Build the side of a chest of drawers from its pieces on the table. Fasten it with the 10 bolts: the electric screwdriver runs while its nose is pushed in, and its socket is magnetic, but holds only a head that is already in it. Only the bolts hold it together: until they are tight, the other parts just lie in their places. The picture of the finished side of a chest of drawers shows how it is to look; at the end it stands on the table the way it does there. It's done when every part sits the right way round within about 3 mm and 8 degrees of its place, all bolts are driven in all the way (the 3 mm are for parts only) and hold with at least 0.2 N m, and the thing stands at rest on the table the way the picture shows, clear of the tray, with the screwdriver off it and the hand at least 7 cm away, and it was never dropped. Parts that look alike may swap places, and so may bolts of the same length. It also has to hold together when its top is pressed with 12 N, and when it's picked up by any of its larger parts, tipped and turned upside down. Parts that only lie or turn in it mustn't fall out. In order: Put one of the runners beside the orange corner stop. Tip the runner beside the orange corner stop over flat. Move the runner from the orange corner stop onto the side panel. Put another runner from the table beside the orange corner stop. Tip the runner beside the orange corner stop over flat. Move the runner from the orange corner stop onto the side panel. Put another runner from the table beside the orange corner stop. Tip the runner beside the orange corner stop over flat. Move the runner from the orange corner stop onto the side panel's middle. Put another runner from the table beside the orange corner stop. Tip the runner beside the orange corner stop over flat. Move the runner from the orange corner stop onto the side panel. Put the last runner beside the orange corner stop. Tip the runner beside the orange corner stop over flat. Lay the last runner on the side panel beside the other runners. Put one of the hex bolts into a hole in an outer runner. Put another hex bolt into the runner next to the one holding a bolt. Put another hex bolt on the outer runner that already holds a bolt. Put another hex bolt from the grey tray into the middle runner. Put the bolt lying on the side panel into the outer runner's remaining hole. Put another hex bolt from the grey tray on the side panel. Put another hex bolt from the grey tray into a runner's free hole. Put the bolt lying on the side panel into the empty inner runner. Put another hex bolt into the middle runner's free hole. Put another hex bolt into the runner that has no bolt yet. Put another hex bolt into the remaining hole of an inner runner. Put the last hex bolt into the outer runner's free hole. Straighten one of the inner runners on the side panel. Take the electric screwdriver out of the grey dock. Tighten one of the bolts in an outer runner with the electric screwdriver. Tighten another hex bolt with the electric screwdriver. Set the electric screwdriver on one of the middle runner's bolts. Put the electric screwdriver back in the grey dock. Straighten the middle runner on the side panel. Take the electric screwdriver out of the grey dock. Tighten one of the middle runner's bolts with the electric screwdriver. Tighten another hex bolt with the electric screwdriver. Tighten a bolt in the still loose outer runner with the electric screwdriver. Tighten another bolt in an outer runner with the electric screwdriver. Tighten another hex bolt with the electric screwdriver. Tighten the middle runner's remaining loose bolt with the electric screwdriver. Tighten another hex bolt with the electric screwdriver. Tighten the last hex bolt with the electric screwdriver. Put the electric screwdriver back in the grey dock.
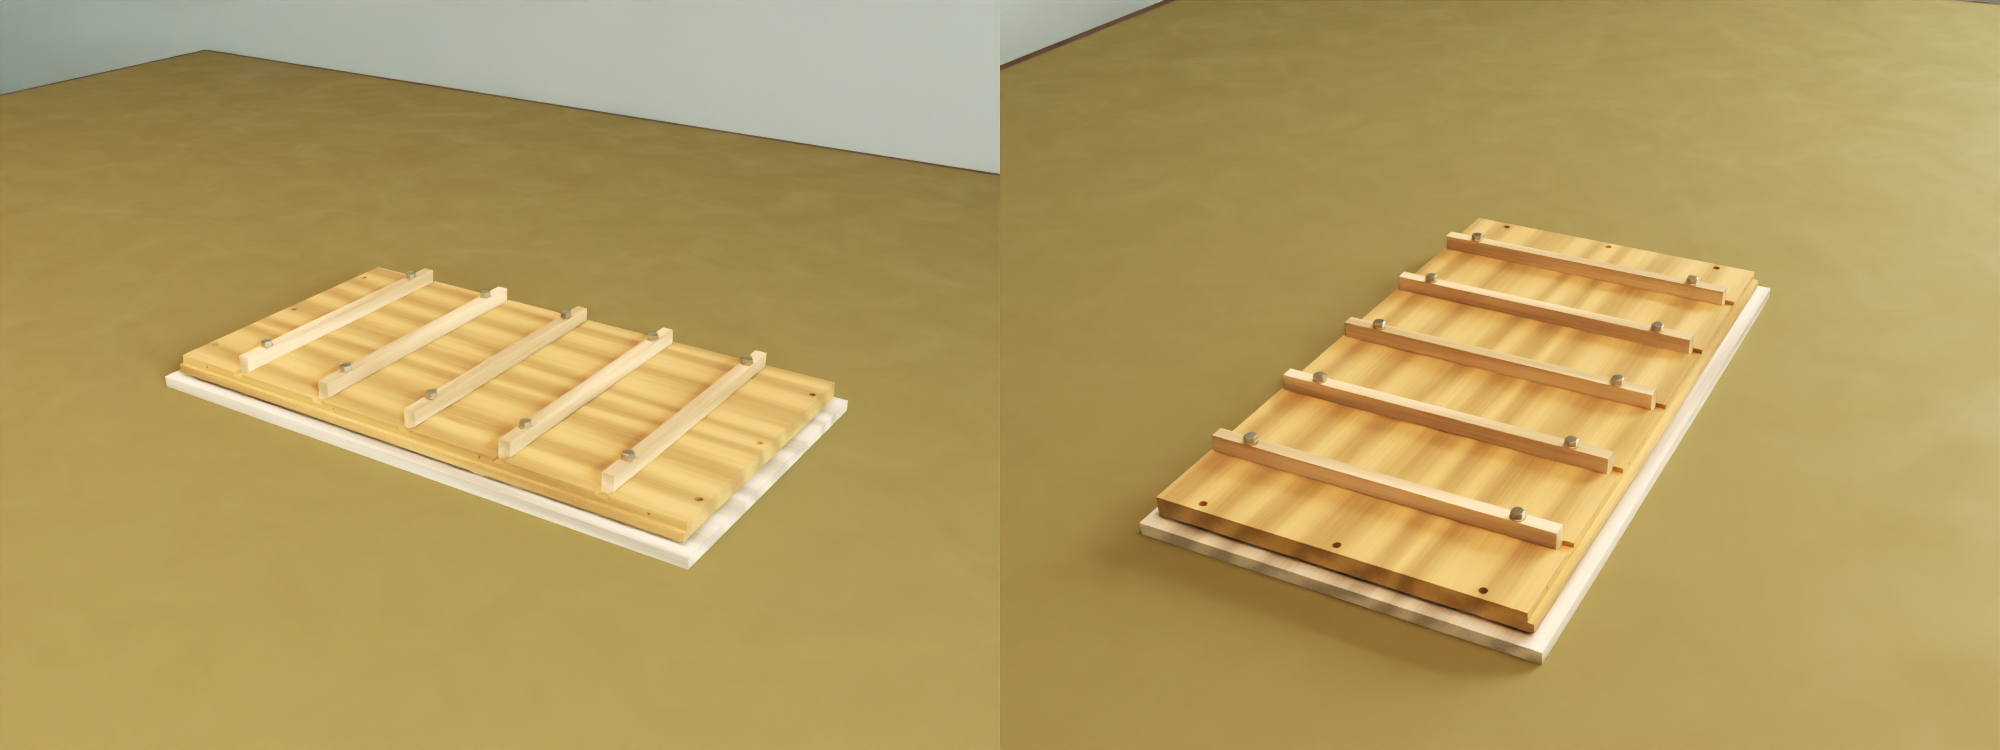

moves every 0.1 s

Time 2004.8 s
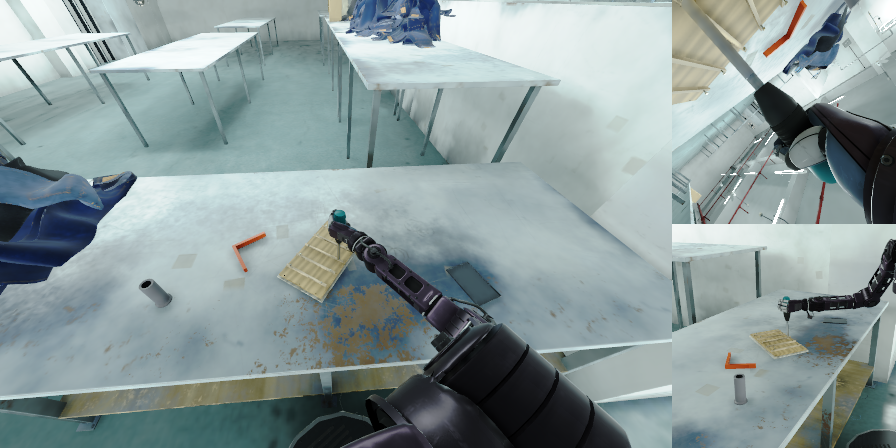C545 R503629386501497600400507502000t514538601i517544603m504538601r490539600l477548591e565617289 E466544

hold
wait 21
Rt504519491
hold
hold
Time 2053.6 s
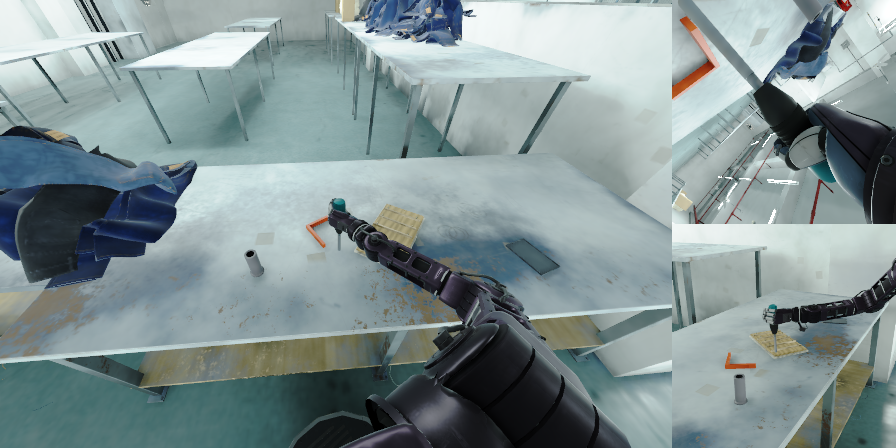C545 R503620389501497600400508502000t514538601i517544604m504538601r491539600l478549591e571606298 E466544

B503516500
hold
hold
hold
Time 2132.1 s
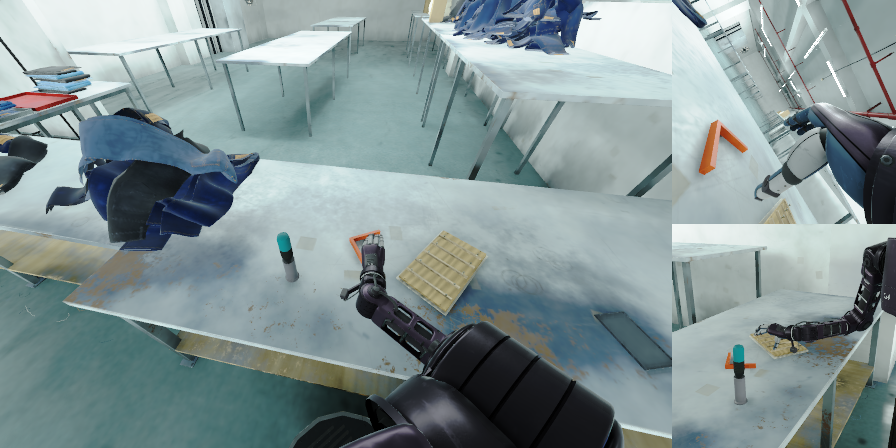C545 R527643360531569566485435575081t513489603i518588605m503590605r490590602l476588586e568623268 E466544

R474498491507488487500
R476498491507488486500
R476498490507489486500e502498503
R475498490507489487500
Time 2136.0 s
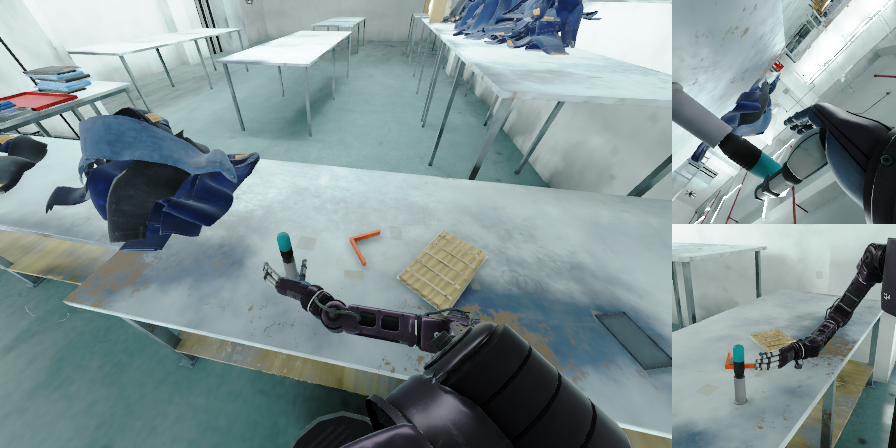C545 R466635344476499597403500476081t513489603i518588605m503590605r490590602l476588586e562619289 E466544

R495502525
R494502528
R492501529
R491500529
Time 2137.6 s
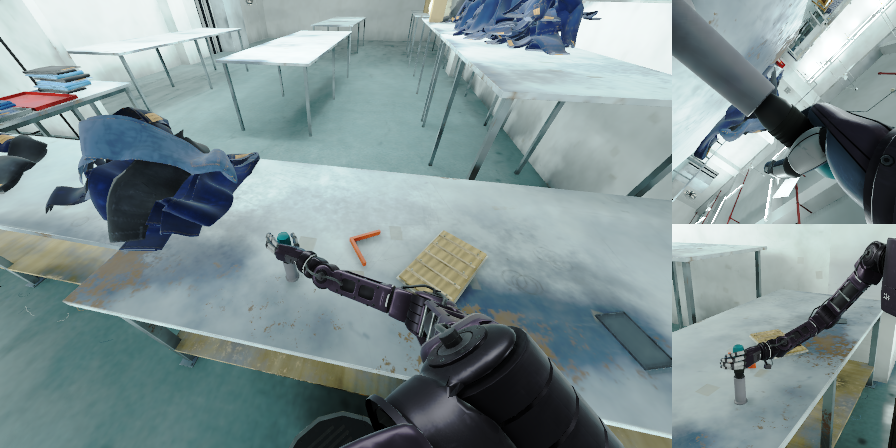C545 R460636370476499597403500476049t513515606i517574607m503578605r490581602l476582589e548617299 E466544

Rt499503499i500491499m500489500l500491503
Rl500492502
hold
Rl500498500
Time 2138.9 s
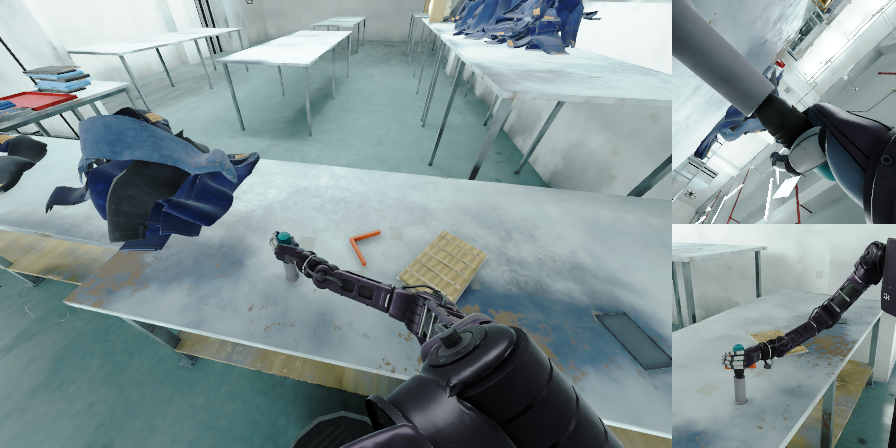C545 R460636370476499597403500476008t514531602i517550604m503553604r490556602l477560592e548617299 E466544

Ri500492498m500495499r500493500l500499500
Rt502517492i500491496m500494498
Rt502517491i499489495m501494498l500498500
Rt502517491i499488495m501494498r500497500l500497500
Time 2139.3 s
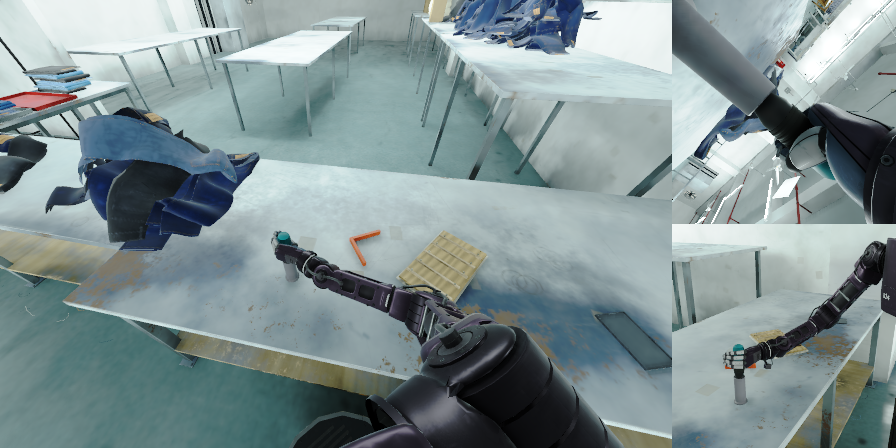C545 R460636370476499597403500476000t514540598i517546603m504546602r490549602l477559592e548617299 E466544

Ri499487495r500497500
Ri500485494m500496499r500497500l501497500
Rt503516492i500485493r500496500l501497499
Rt503517491i501484493m500496499
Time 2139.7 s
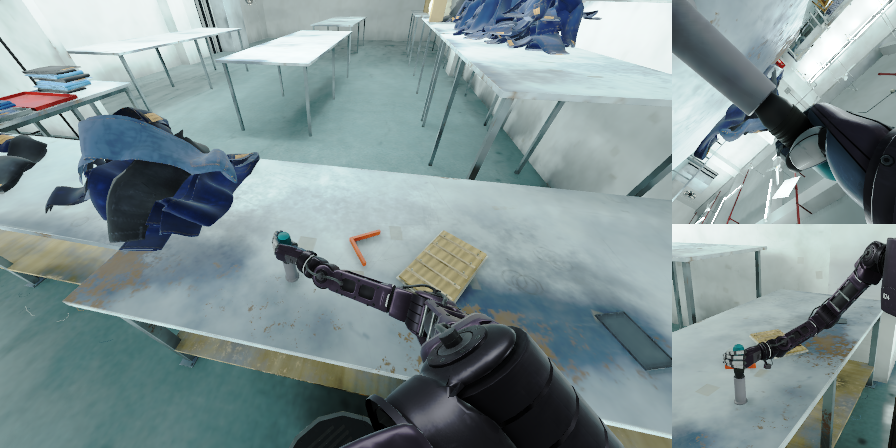C545 R460636370476499597403500476000t513540599i517545603m504543602r490545602l477556591e548617299 E466544

Rt504518491l500498500
Rr500499500
Rt503519490m500497499r500499500
Rl500498500
Rt503519490i497485493
R499498498
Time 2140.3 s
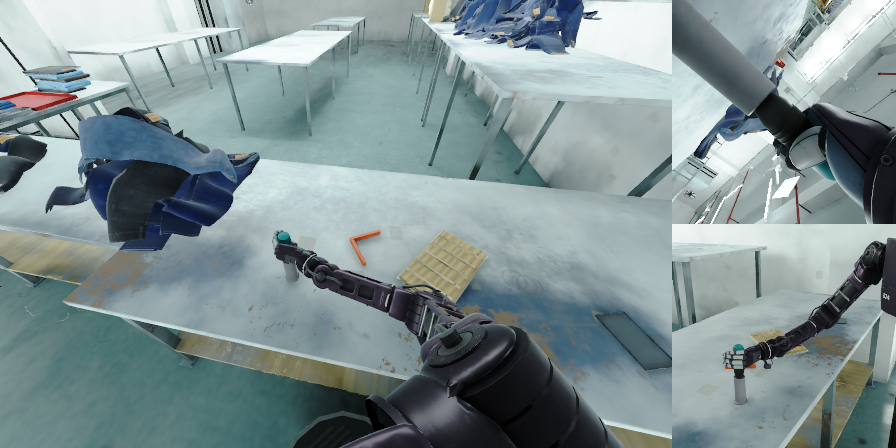C545 R460636370476499597403500476000t514539599i519544603m504542602r490544602l477556592e548617299 E466544

R499496498l500498500
R499492499
R499488499i498484492
R500483499t503519490
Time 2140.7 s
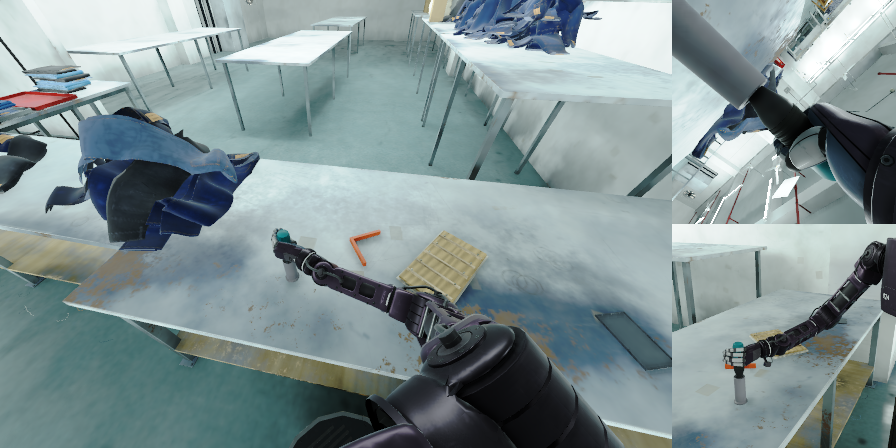C545 R460632370476499597403500476000t514540599i517545604m504541602r490543602l477555592e549617299 E466544

R500479499l501498500
R499474498499500500500
R499472498
R499469498i500483491l500499500
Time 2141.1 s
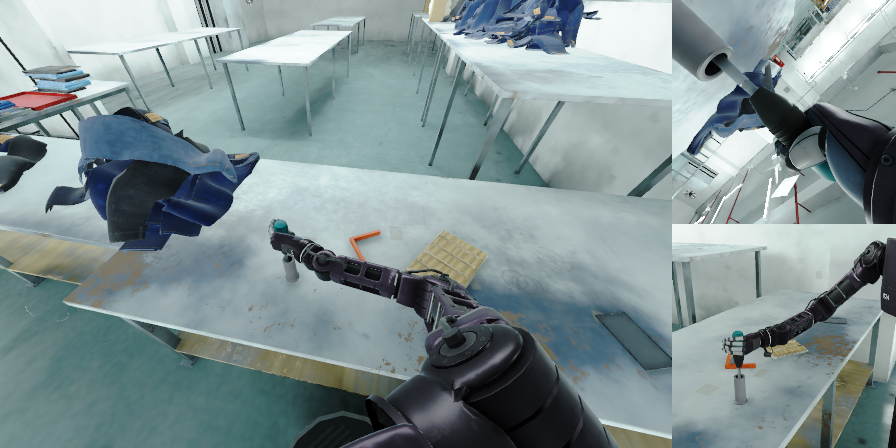C545 R460622369476500597403500476000t514539599i516545604m504541602r490543602l477554592e553611305 E466544

R498467498
R499467498
R501471499
R502476498l500498500
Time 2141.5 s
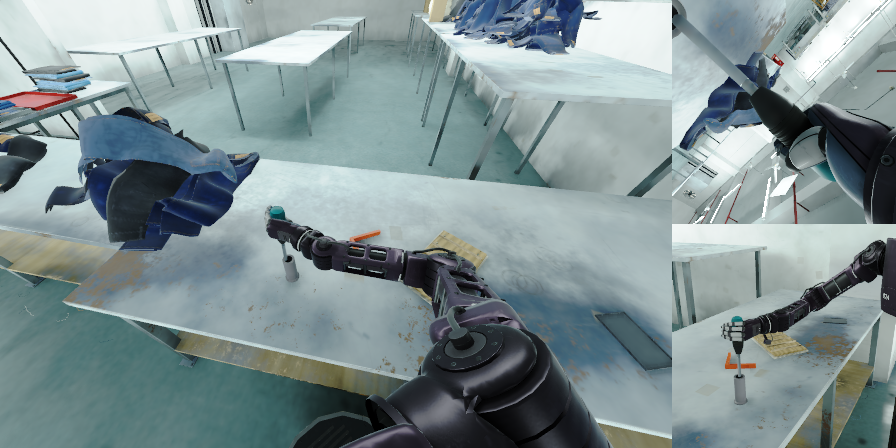C545 R460610369476500597403500476000t514540599i518544603m504541602r490543602l477554592e556602312 E466544

R501480498
R500488499t503518491
R500494499
R500498499
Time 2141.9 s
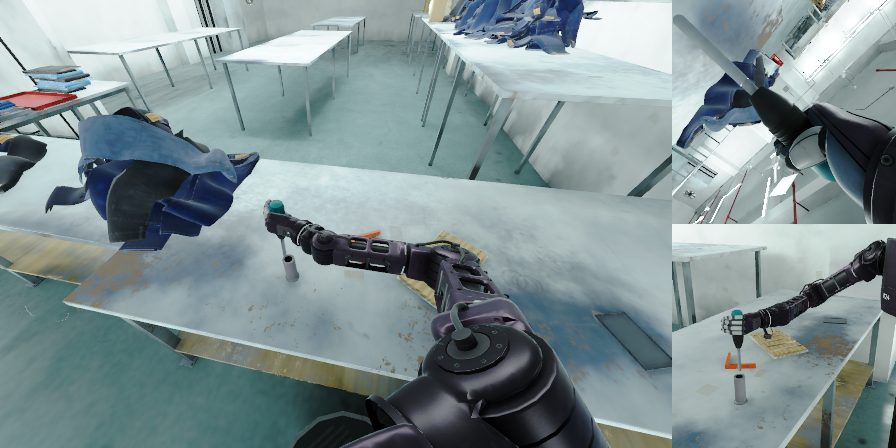C545 R460606369476500597403500476000t514539600i518544603m504541602r490543602l477553592e557598314 E466544

Rl501498500
hold
hold
Ri499483491
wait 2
Rt504519490
hold
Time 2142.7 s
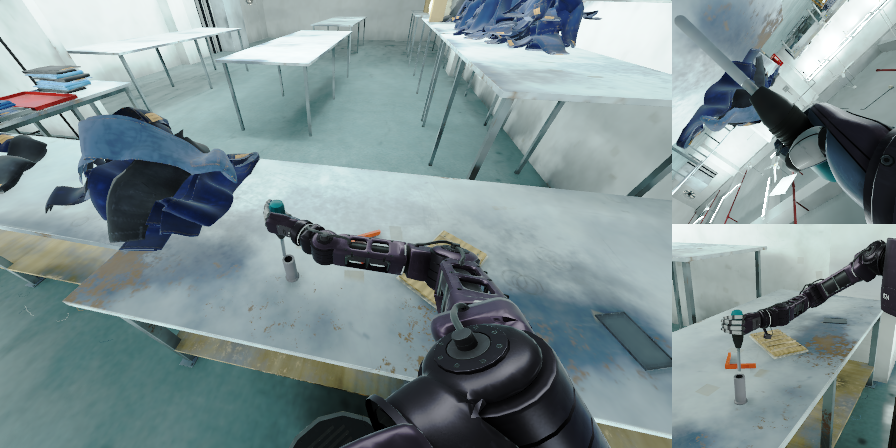C545 R460606369476500597403500476000t514539600i517544603m504541602r490543602l477553592e557598314 E466544

hold
hold
hold
hold
Rt503518491
hold
Rl500499500
hold
hold
Rl500498499
hold
hold
Rl501500500
Ri500482491
hold
hold
Ri500482490l499500500
hold
hold
hold
Rl501499500
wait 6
Ri499482490
hold
hold
hold
hold
Rt503517492
hold
hold
Rt503518491
hold
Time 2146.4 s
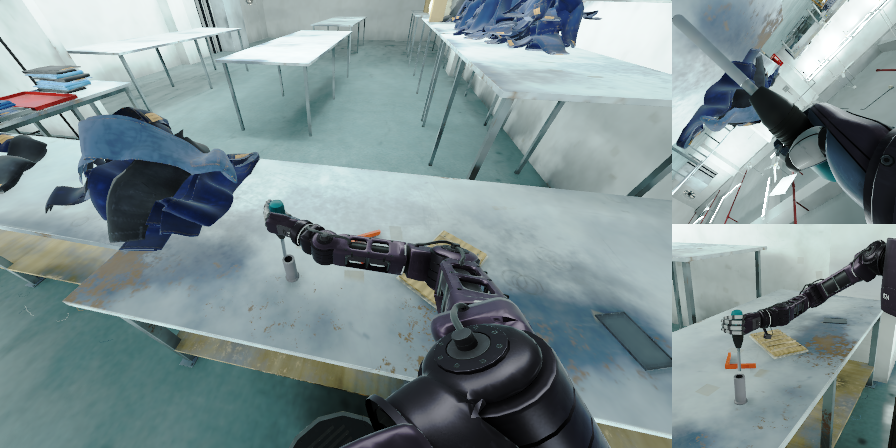C545 R460606369476500597403500476000t514539600i518544603m504541602r490543602l477553591e557598314 E466544

B498498500
B492492500
B485485500
B479478499
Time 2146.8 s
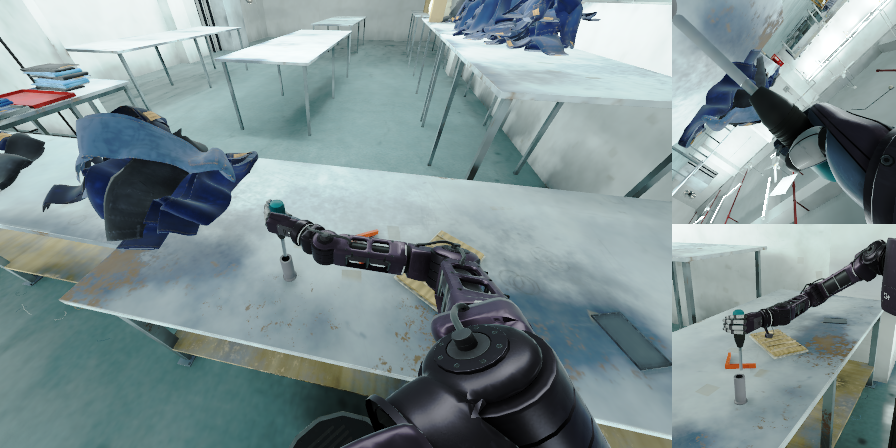C545 R461606369476500597403500476000t514539600i518544603m504541602r490543602l477553591e561598314 E466544

B473472499
B467467499
Ri499482490 B462461499
B459458499
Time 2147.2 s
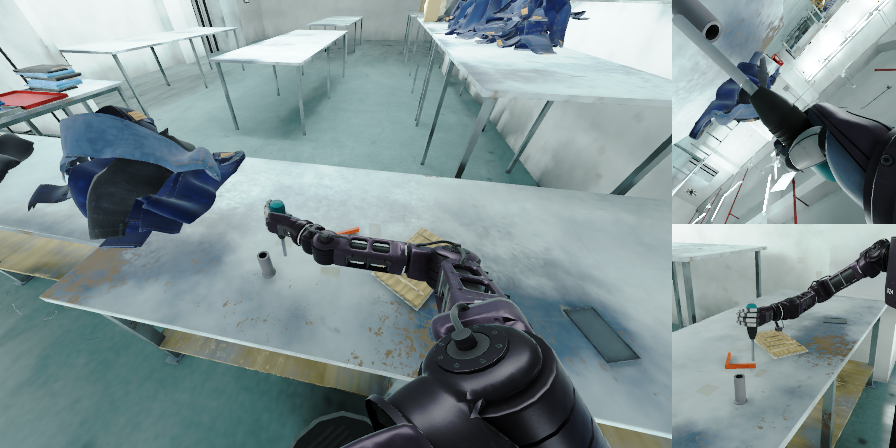C545 R461606369476500597403500476000t514539600i518544603m504541602r490543602l477553591e561598313 E466544

B456455499
B454454499
Rl499500500 B453452499
Rt504518492 B453452499
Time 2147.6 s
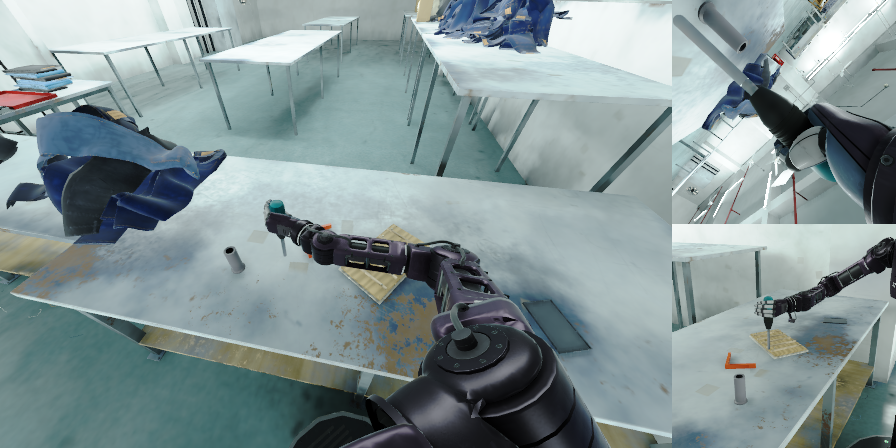C545 R460606369476500597403500476000t514539600i517544603m504541602r490543602l477553591e561598313 E466544

B454453499
Rl501499500 B456455499
Rt504518491 B460459499
B464463500
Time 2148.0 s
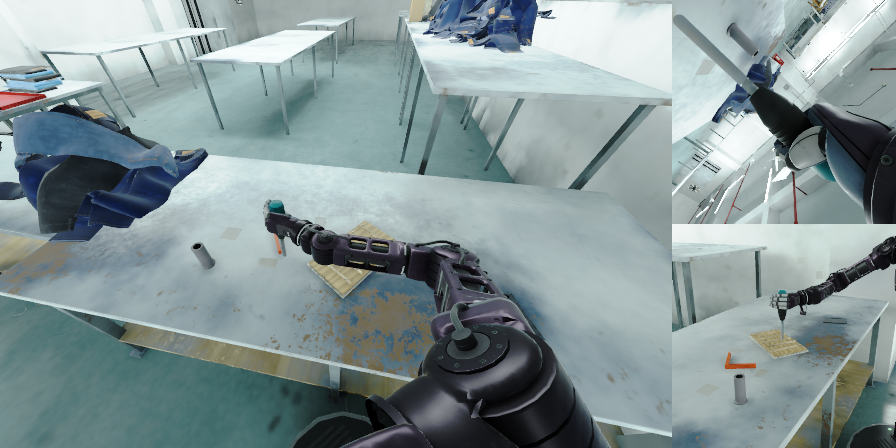C545 R460606369476500597403500476000t514538601i517544603m504541602r490543602l476553591e560598314 E466544

B469468500
B474474499
Ri499481489 B480480499
Rl500499500 B487487500
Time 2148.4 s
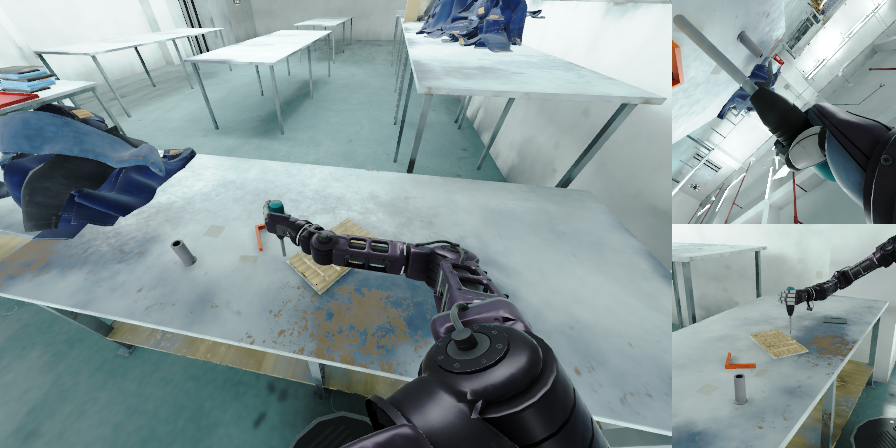C545 R459606369476500597403500476000t514539600i517544603m504541602r490543602l477553592e556598315 E466544

B494494500
hold
hold
hold
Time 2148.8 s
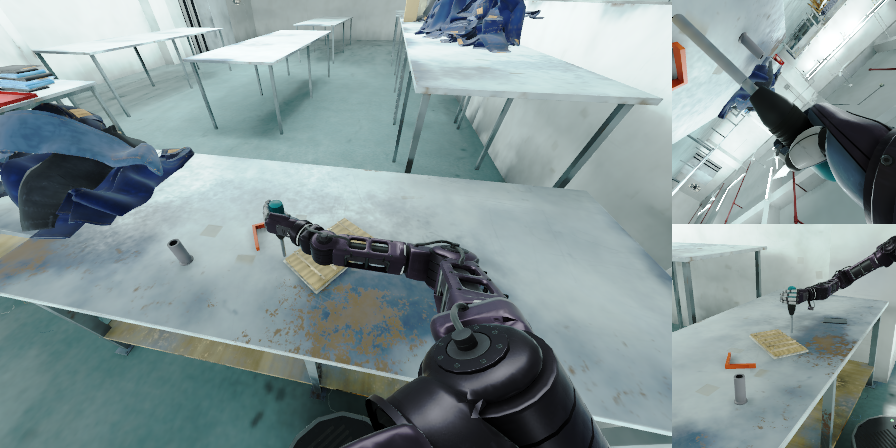C545 R460606369476500597403500476000t514539600i518544603m504541602r490543602l477553592e557598314 E466544

hold
hold
hold
hold
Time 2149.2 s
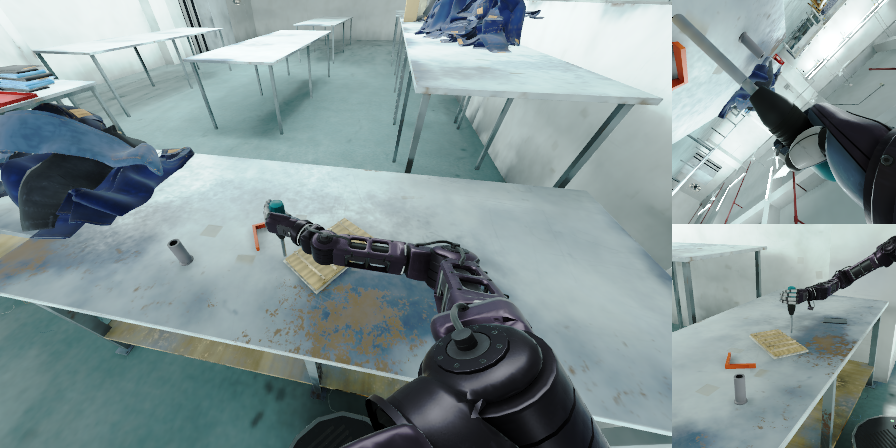C545 R460606369476500597403500476000t514539600i518544603m504541602r490543602l477553592e557598314 E466544

hold
hold
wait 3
R496498501500503500500
R492498504499507499500
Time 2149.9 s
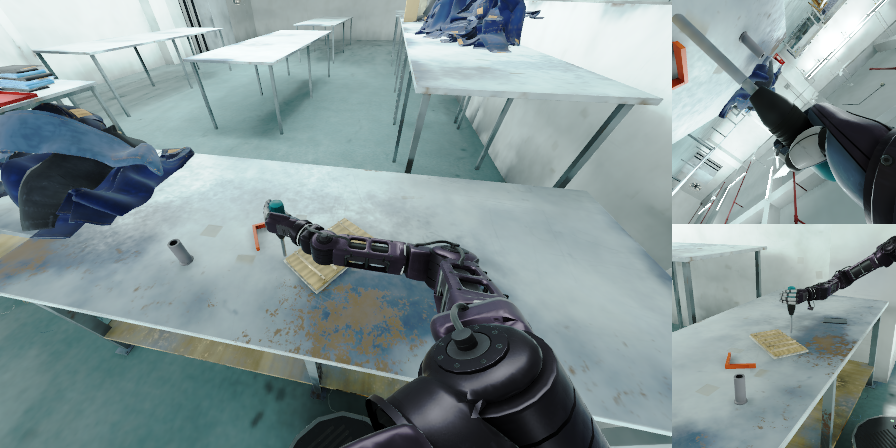C545 R460606369476500597403500476000t514539600i518544603m504541602r490543602l477553592e556599314 E466544

R487498506499510499500
R484498508499513498500l501499500
R481498510499515498500
R479498510499517498500
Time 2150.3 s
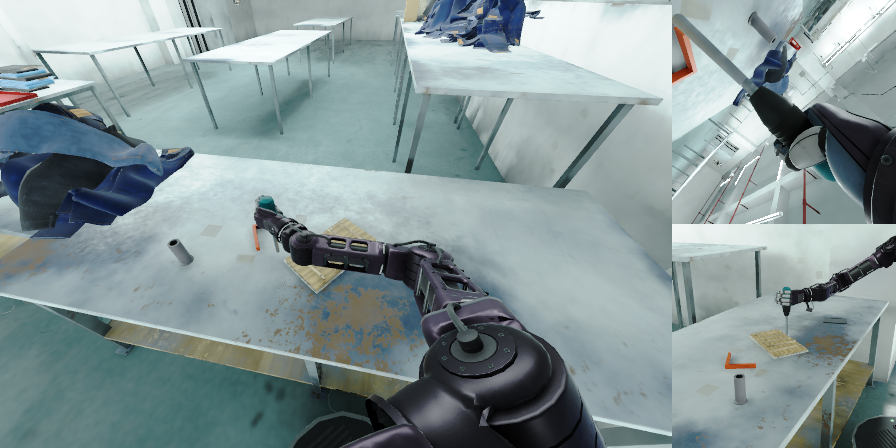C545 R454606374495501600400502495000t514539600i518544603m504541602r490543602l477553592e545601316 E466544

R478498511499518498500
R478496512499518498500
R478496513499519498500
R479497513499519498500
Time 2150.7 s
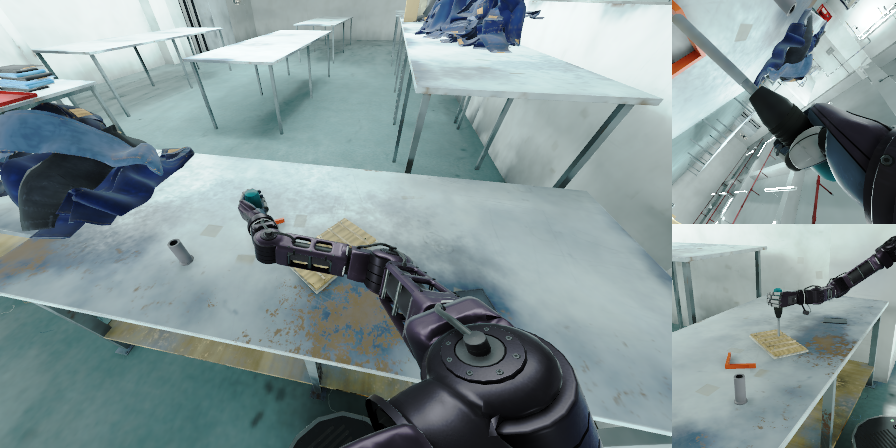C545 R447605379518501598402504518000t514539600i518544603m504541602r490543602l477553592e524603316 E466544

R481498512499518498500
R485498511499516499500i498481489
R494499509499514499500
R505501507499511499500
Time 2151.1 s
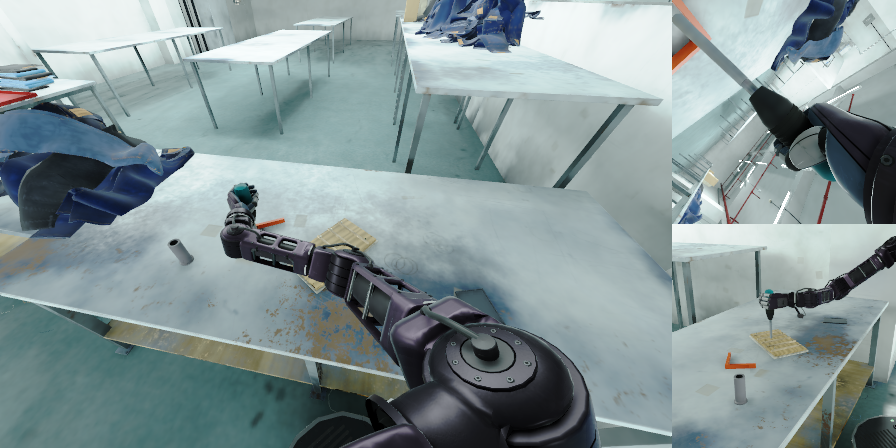C545 R441605385544501590410507543000t514539600i518544603m504541602r490543602l477553592e507600313 E466544

R519505504499508499500t504517492
R530508502500505500500
R540511500
R545512498e544511504
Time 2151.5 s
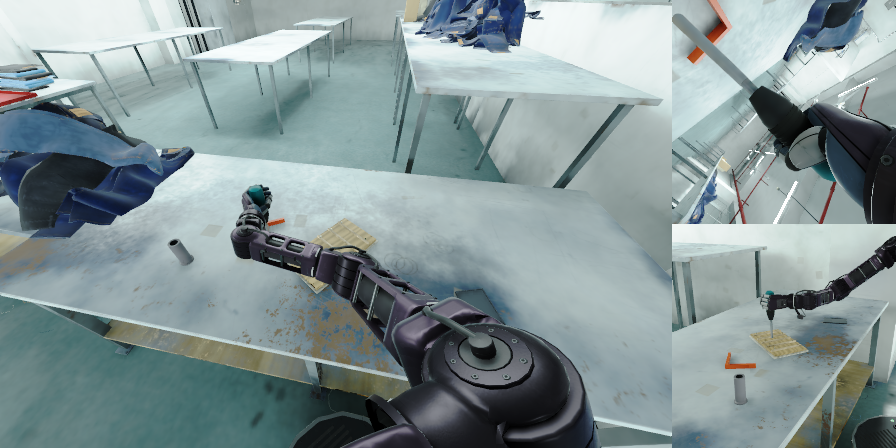C545 R453609387551501586414508550000t514538600i518544603m504541602r490543602l477553592e513603314 E466544

R546512498
R545512499
R544511498
R545511497
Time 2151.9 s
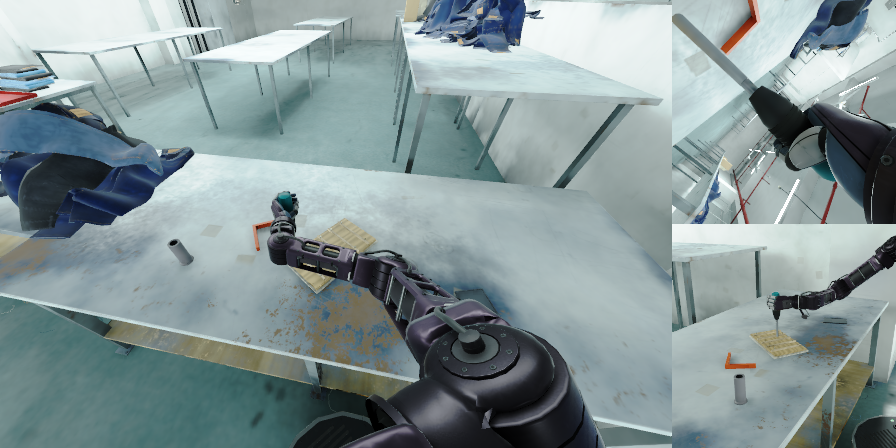C545 R469614387550501586414508550000t514538600i518544603m504541602r490543602l477553592e532607314 E466544

R547512497
R548513497
R548512498e543493495
R547512500
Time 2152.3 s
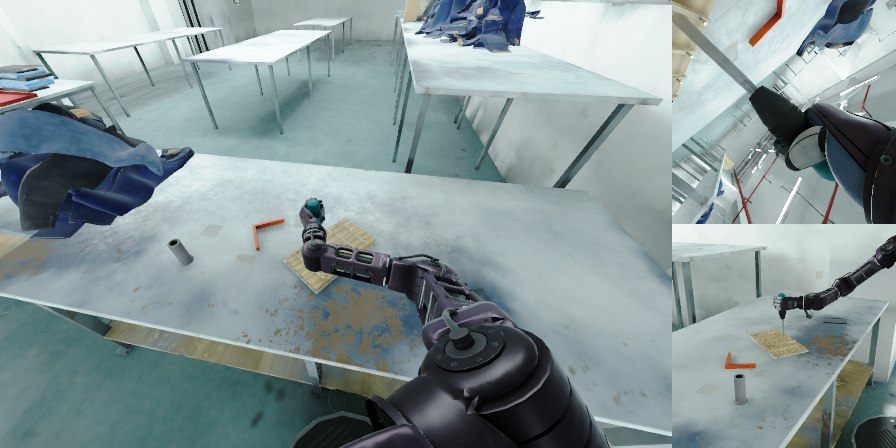C545 R492620386550501586414508550000t514538600i518544603m504541602r490543602l477553592e551606311 E466544

R544510500
R540508500
R532506500
R525505500
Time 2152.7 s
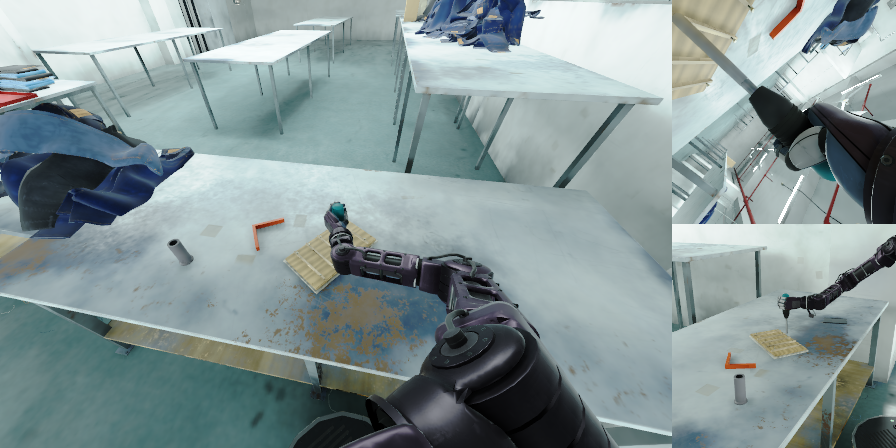C545 R508624387550501586414508550000t514538600i518544603m504541602r490543602l477553592e564602308 E466544

R515503500
hold
hold
Ri498480488
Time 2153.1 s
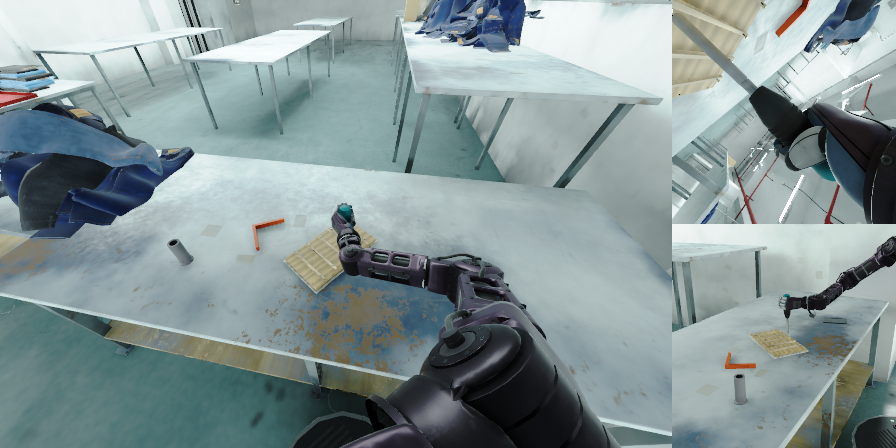C545 R512625387551501586414508550000t514538600i518544603m504541602r490543602l477553592e567601307 E466544

hold
hold
hold
Rt504518491
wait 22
Rl499500500
Rt505517491
Rl500499500
Rt505517492
R500500499500500501500t504518492i498479488m500498499r500499500
R500502498
